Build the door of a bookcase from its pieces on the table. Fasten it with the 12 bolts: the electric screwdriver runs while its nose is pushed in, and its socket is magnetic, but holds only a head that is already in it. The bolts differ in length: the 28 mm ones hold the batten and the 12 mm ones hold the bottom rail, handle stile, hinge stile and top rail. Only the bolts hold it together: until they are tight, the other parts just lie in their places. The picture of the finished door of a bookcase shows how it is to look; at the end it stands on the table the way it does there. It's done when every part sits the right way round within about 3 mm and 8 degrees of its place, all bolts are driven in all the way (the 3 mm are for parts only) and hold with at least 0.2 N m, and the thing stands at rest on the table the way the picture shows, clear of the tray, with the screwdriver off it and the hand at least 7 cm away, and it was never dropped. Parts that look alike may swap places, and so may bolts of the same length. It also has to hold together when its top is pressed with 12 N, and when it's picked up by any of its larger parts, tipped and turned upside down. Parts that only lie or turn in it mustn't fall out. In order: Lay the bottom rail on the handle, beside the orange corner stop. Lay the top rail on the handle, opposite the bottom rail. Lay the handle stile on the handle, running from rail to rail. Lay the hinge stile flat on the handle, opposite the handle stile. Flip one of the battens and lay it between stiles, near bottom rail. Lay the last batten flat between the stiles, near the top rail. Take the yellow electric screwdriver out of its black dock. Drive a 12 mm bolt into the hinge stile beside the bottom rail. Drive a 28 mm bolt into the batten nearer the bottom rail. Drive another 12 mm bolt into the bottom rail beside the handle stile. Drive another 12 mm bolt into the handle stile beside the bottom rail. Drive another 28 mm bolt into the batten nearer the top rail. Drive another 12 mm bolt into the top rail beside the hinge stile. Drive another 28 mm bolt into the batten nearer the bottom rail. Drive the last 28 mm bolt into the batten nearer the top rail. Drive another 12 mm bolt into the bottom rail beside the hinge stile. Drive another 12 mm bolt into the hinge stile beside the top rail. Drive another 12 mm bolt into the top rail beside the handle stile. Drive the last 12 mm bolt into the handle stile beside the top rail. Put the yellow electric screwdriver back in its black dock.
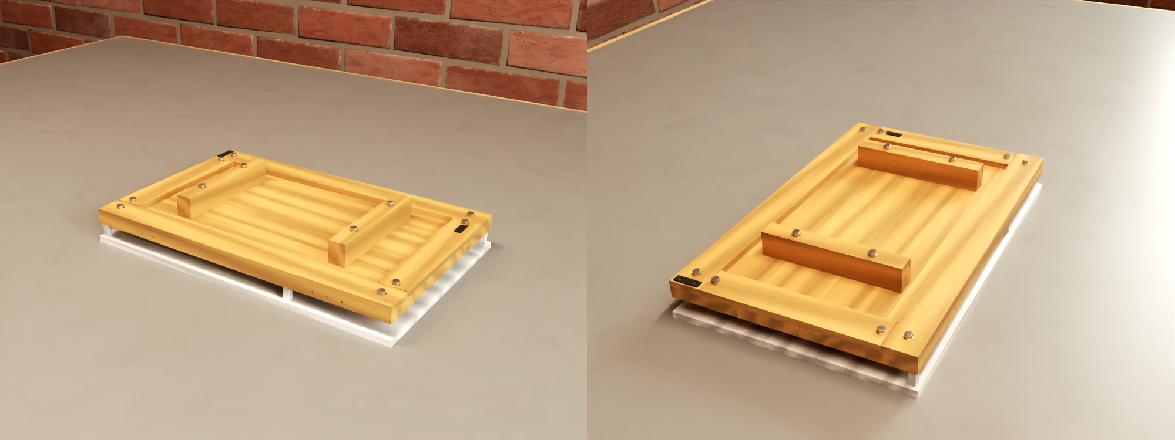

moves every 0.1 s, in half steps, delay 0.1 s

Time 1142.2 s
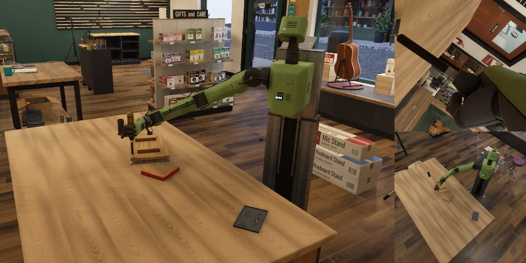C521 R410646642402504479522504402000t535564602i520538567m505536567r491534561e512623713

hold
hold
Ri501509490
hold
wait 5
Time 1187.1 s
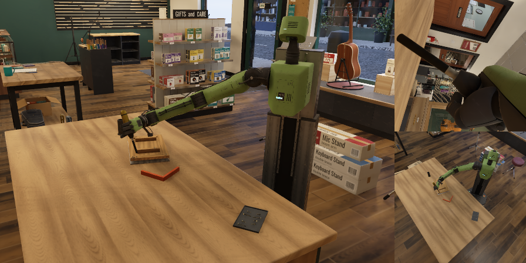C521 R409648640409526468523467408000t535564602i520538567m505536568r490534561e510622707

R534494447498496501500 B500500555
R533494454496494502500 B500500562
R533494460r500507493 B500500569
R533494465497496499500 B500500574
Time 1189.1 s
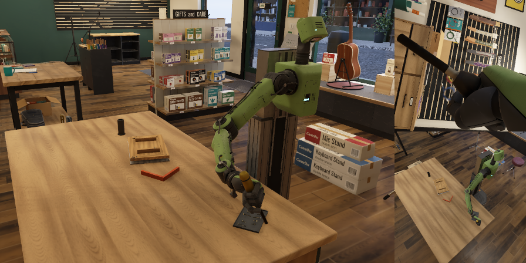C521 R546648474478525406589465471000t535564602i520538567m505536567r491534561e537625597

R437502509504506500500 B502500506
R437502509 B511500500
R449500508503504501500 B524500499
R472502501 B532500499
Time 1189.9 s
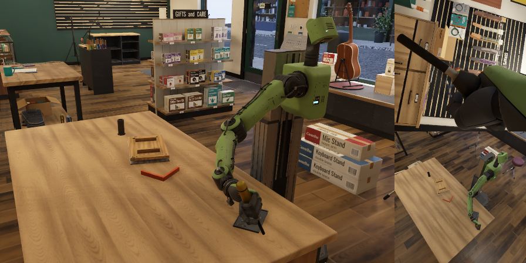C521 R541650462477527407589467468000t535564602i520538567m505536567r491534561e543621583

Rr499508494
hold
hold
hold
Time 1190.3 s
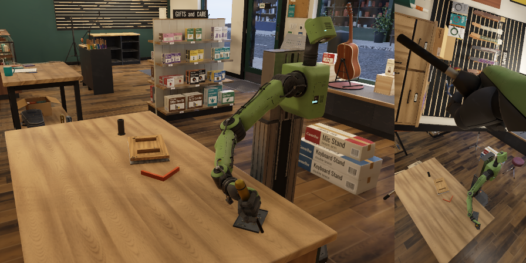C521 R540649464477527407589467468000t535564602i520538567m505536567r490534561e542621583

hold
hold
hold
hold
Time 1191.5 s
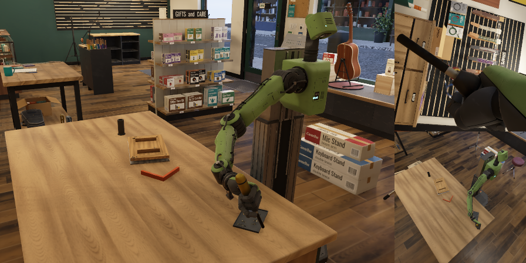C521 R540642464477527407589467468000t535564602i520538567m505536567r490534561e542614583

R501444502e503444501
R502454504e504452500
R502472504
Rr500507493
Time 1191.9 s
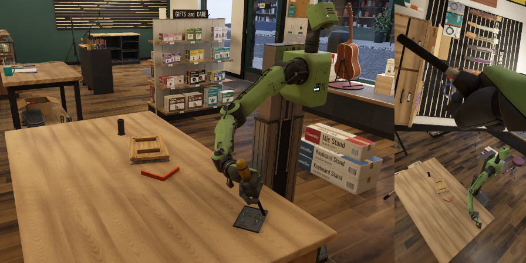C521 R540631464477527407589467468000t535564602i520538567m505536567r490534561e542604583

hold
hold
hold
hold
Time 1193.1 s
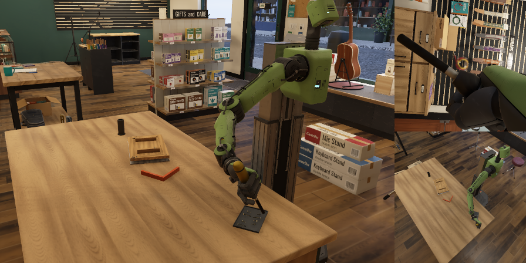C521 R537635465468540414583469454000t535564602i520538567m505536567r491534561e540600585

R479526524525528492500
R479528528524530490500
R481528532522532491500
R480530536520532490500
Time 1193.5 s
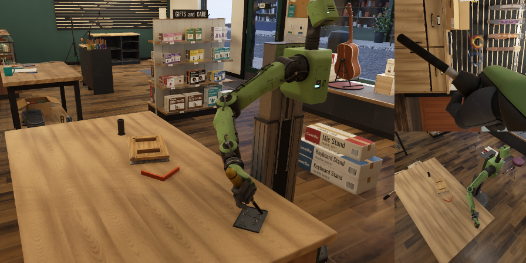C521 R532642470455555430570473434000t535564602i520538567m505536567r491534561e537597588

R480530541518532491500
R480530545516534491500
R477532550513534490500
R477534555513534490500
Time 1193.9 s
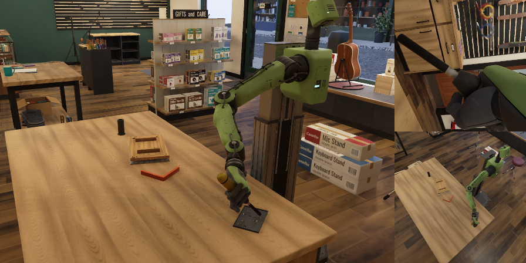C521 R527649478445566449551478417000t535564602i520538567m505536567r491534561e534594590

R477536559511534489500
R476540564508536488500m500508494
R474542567508536488500
R473546572505536487500
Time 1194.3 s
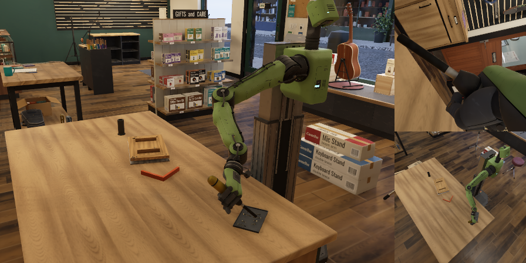C521 R522657490440573468527481406000t535564602i520538567m505537567r491534561e532591592

R473550576505536485500
R473554580502534484500
R474558584502534484500
R473560582501532482500
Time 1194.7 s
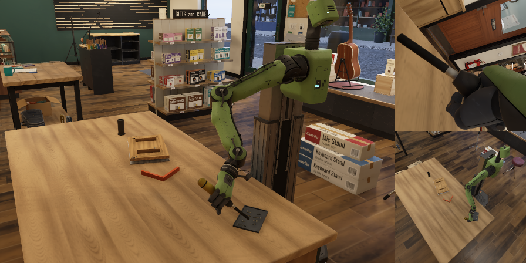C521 R516667505442580485501481402000t535564602i520538567m505537568r491534561e530590596

R474556580501528482500m500508493
R475548571500524485500
R482534555502518488500
R486524540501512493500
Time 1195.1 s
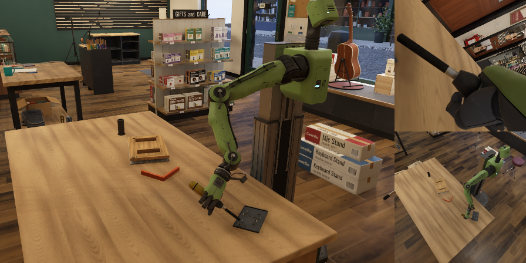C521 R511678521449586495479482404000t535564602i520538567m506537567r491534561e528591600

R494512522502506495500
hold
hold
hold
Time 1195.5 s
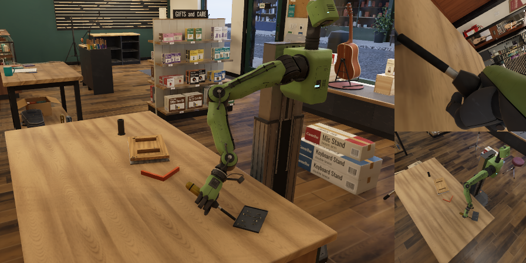C521 R509682526452588498473483405000t535564602i520538567m506537567r491534561e527591602

R501498502500502500500
Rr499507493
R503498501
hold
hold
Ri502509490
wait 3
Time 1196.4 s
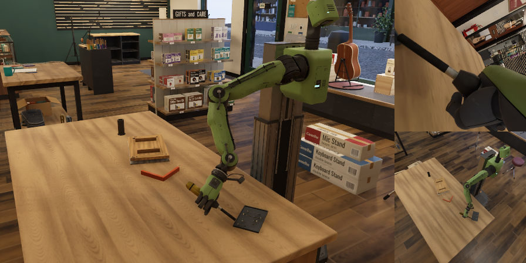C521 R509682526452588498473483405000t535564602i520538567m506537567r491534561e527591602

hold
Ri501509490r500508493
hold
hold
hold
hold
Ri500509490
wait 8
Rr499507494
Ri501509490
hold
hold
hold
hold
hold
hold
hold
Ri502508490
hold
hold
hold
hold
hold
Ri501509490
hold
Rm499508493
Ri500509490
hold
hold
Rm500508493
hold
hold
hold
hold
hold
Ri501509490
hold
Rm501508493
hold
Ri502508490
Rm500508493
hold
hold
hold
hold
Ri501509490
hold
Ri500509490m499508493
hold
hold
hold
hold
Rr499507493
Rm500508493
hold
hold
hold
hold
hold
Ri501509490r500508493
hold
hold
hold
Ri502508490
Rm501508493
hold
hold
hold
hold
Ri500509490m499508493
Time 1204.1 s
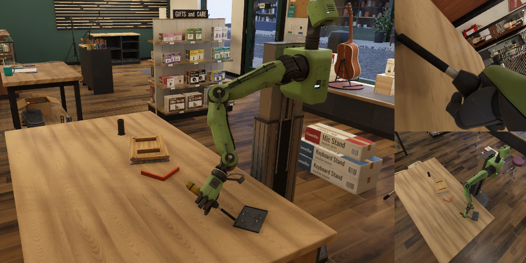C521 R509682526452588498473483405000t535564602i520538567m506536567r491534561e527591602

hold
hold
hold
Rr499508494
hold
hold
hold
Rm500508494
hold
hold
hold
Rm500508493
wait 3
Rr499507493
Ri502508489
hold
hold
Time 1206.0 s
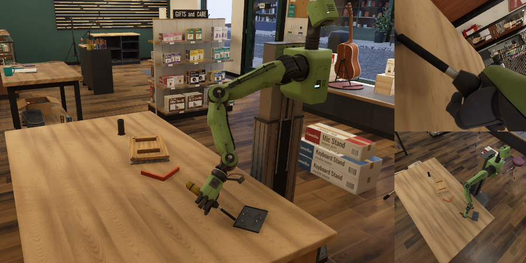C521 R509682526452588498473483405000t535564602i520538567m505537567r490534561e527591602

hold
Ri501509490
hold
hold
hold
hold
hold
Ri500509490
Rr500508494
hold
hold
Ri501509490
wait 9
Rr499507493
hold
hold
hold
hold
Ri502509490
hold
hold
hold
Ri501509490
hold
hold
hold
hold
hold
hold
hold
Ri500509490
hold
hold
hold
hold
Ri501509490r500508494
hold
hold
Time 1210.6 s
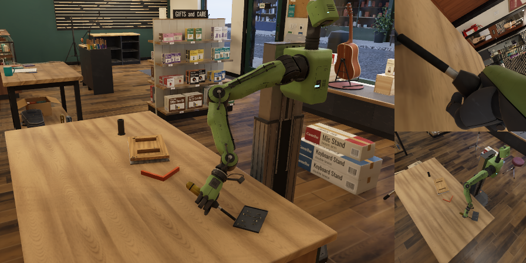C521 R509682526452588498473483405000t535564602i520538567m505537567r491534561e527591602

hold
hold
hold
hold
hold
hold
Rr499507493
hold
hold
hold
Ri502509490
hold
hold
hold
hold
Rr499508494
Ri501509490
hold
hold
hold
hold
Ri500509490
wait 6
Ri501509490
hold
Rr500507493
hold
hold
hold
hold
hold
Ri502509491
hold
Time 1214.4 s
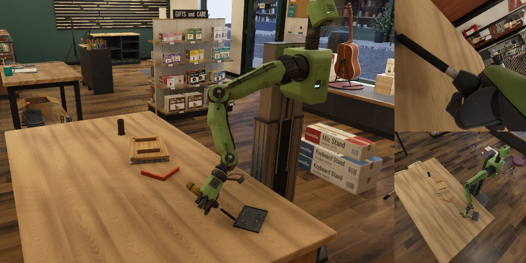C521 R509682526452588498473483405000t535564602i520538567m505537567r491534561e527591602

hold
Ri501509490
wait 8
Ri500509490
hold
hold
Rr499508494
hold
hold
hold
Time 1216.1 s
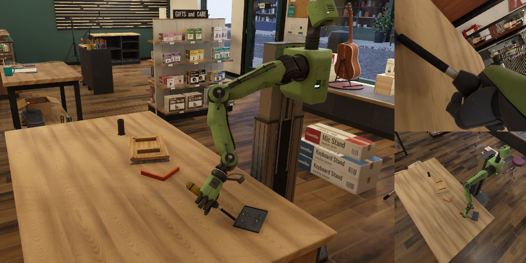C521 R509682526452588498473483405000t535564602i520538567m505537567r490534561e527591602

Rr499507493
hold
Ri501508490
hold
hold
hold
Rm500507492
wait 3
Rm500508493
Ri502509490
hold
Rr500508493
hold
hold
Ri501509490
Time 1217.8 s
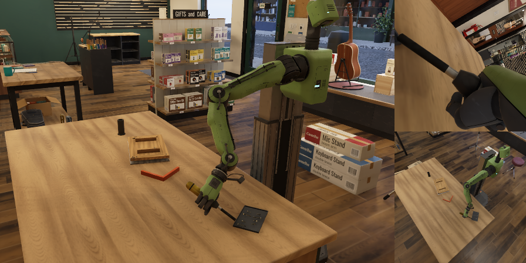C521 R509682526452588498473483405000t535564602i520538567m506536567r491534561e527591602

hold
Rm500508494
Rr499508494
Ri500509490
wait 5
Rm500508493
R502504499
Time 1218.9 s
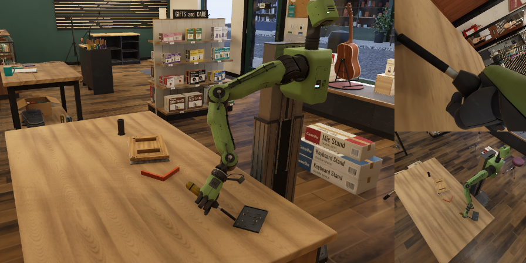C521 R509682526452588498473483405000t535564602i520538567m506537567r491534561e527591602

R505510496502498499500
R507512495
R509508496502498499500i501508490
R507504497
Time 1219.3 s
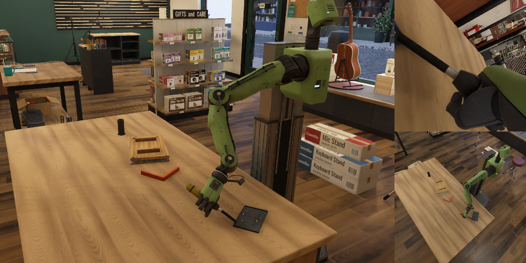C521 R509684526452588498473484405000t535564602i520538567m506537567r491534561e528595604

R508500499
R506498500
R506498500
hold
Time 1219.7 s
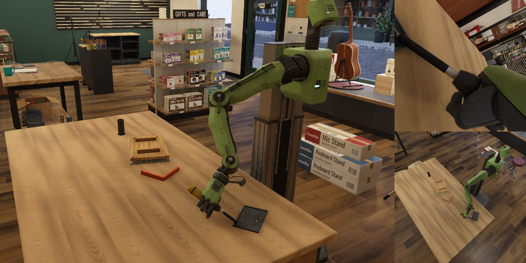C521 R511684525452588499474484405000t535564602i520538567m506537567r491534561e529597604

R504500500
R504500500r499507493
R504500500
hold
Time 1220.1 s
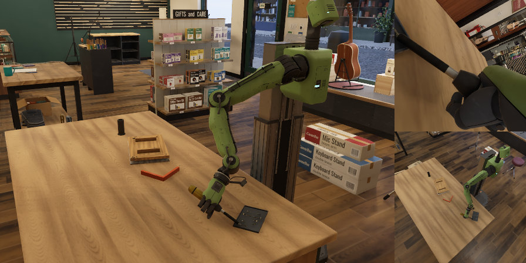C521 R511685525452588499474484405000t535564602i520538567m506537567r490534561e529597604

R503500501
R504502498i502509490
hold
R508500499
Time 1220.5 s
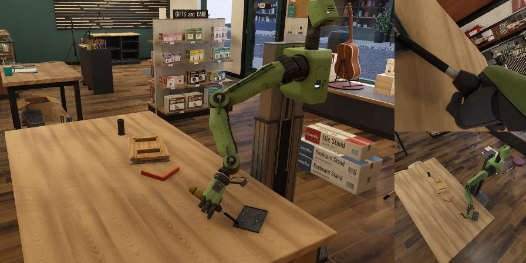C521 R512685525452588499474484405000t535564602i520538567m506537567r490534561e529598604

R510500498
R513500495
R513498495i501509490r500508493
R514498497
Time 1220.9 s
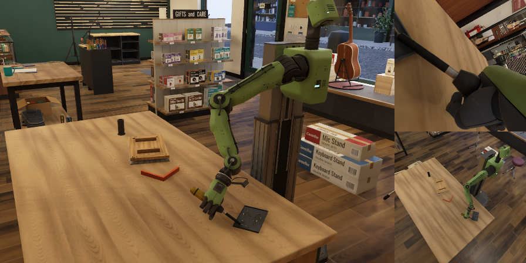C521 R513685524453588499473484405000t535564602i521538567m506537567r490534561e530600604

R513498495m499508493
R511498495
R511498495i500509490
R512498497
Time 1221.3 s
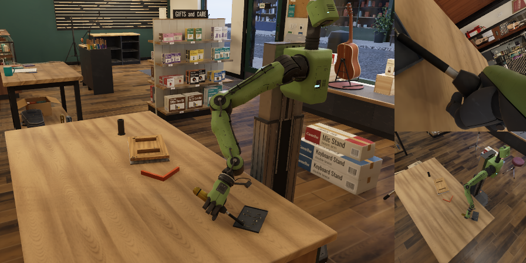C521 R516685523453588498474484405000t535564602i520538567m505537567r491534561e531601604

R512498497
R507498497m500508493
R504498498
hold
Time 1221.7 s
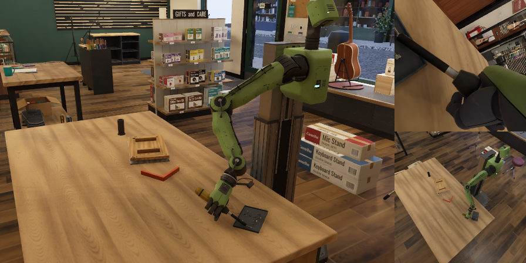C521 R518685522453588499474484405000t535564602i520538567m505537567r491534561e531602604

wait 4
Ri501509490
hold
Rr499507493
hold
hold
Rm501508493
hold
Ri502508490
Rm500508493
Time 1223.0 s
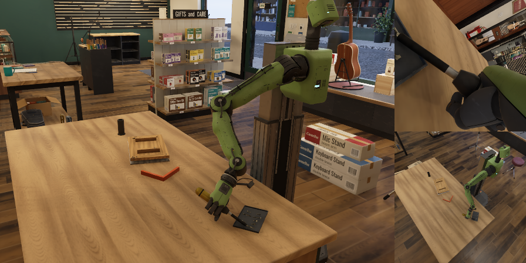C521 R518685522453588499474484405000t535564602i520538567m506537567r490534561e531602604

hold
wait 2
Ri501509490
hold
Rm499508493
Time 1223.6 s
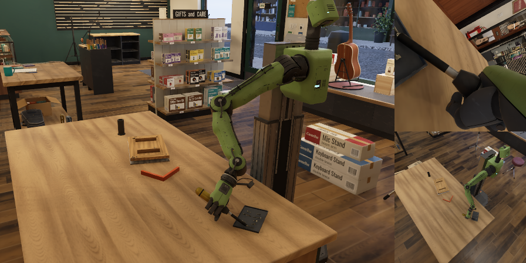C521 R518685522452588499474484405000t535564602i521538567m506536567r490534561e531602604

Ri500509490
hold
Rr499508494
hold
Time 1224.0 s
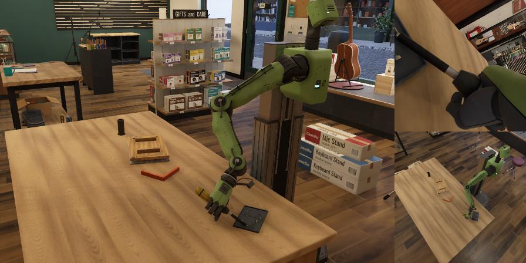C521 R518685522453588499474484405000t535564602i520538567m505536567r490534561e531602604

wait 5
Rr500507493
Ri501509490
hold
Rm500508493
hold
hold
hold
hold
Ri502509490m501508494
hold
hold
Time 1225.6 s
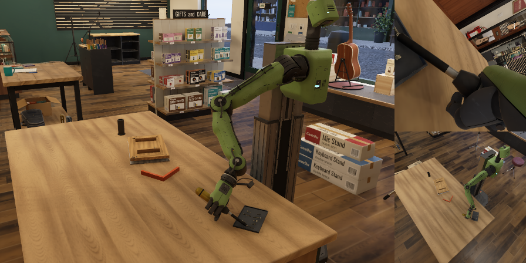C521 R518685522453588499474484405000t535564602i520538567m506537567r491534561e531602604

hold
hold
Rm499508493
Ri501509490
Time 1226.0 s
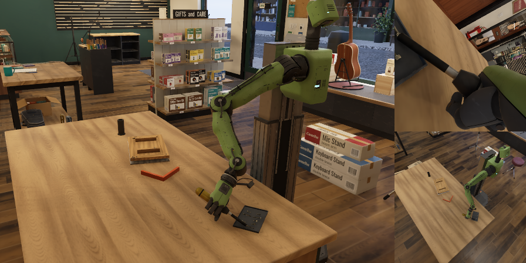C521 R518685522452588499474484405000t535564602i521538567m506537567r491534561e531602604

hold
Ri500509490
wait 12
Rr499508494
Ri501509490
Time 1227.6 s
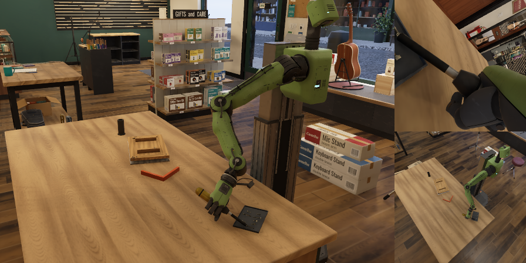C521 R518685522453588499473484405000t535564602i520538567m505537567r491534561e532602604

hold
hold
Rr499507493
hold
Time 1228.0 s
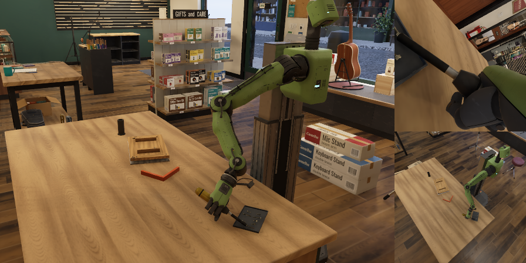C521 R518685522453588499474484405000t535564602i520538567m505537567r490534561e532602604

hold
hold
hold
hold
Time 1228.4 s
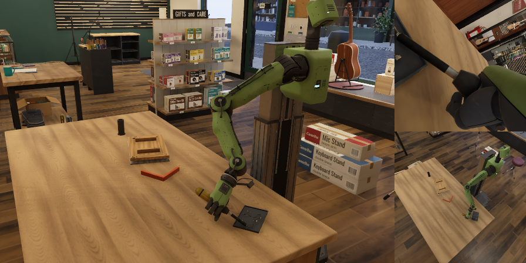C521 R518685522453588499474484405000t535564602i520538567m505537567r490534561e531602604

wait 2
Ri502509490
hold
Rm501508493
Rr500507493
hold
Rm500508493
Ri501509490
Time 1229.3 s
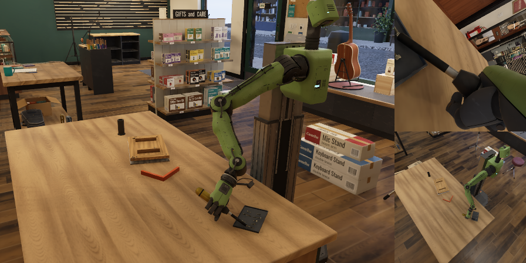C521 R518685522452588499474484405000t535564602i521538567m506537567r491534561e531602604

hold
hold
Ri500509490m499508493
hold
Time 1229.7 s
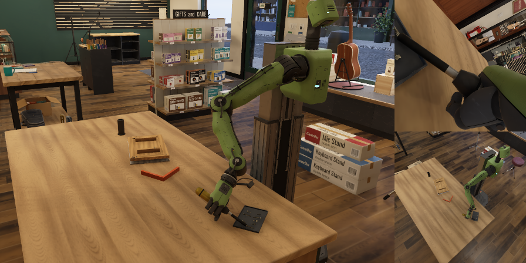C521 R518685522452588499474484405000t535564602i520538567m506537567r491534561e531602604

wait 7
R501498502501500502500
hold
Ri501509490
R502500499r499508494
hold
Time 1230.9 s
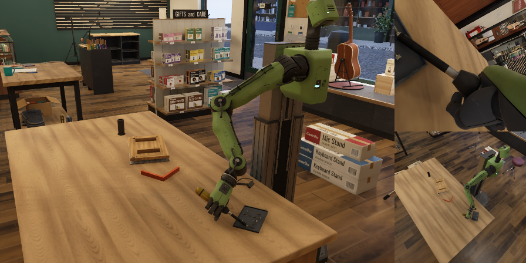C521 R518685522452588499473484405000t535564602i520538567m505537567r491534561e531602604

R500498500
Rm500508493
hold
hold
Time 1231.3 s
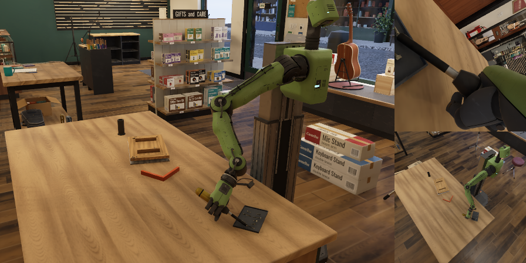C521 R518685522453588499473484405000t535564602i520538567m505537567r490534561e532603604

hold
hold
hold
hold
Rr499507493
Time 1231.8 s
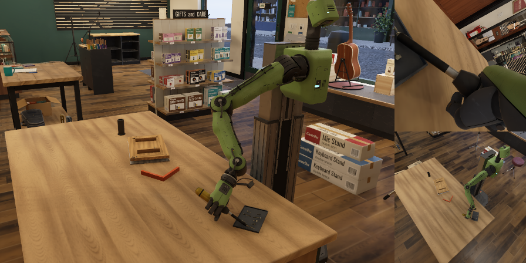C521 R518685522452588499474484405000t535564602i520538567m505537567r490534561e532603604

hold
Ri502509490
Rr500507493
hold
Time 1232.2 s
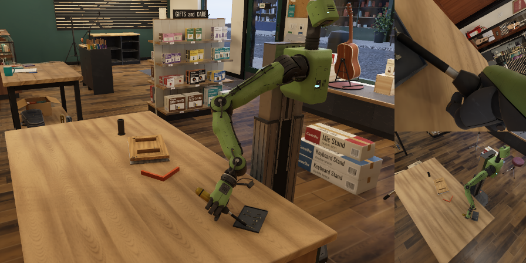C521 R518685522452588499474484405000t535564602i520538567m505537567r490534561e532603604

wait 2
R501498497i501509490
R504498494501498502500
R506498493
R507498495
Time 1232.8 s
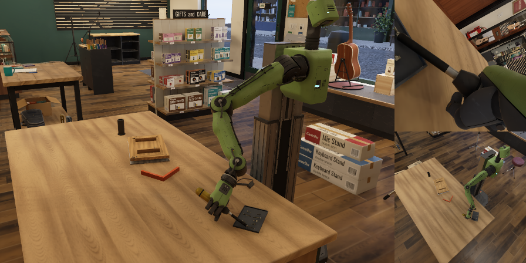C521 R518685522452588499474484405000t535564602i520538567m505537567r491534561e532603604

R508498499501502502500
R509498501501504502500i500509490
R510498498
R511498495
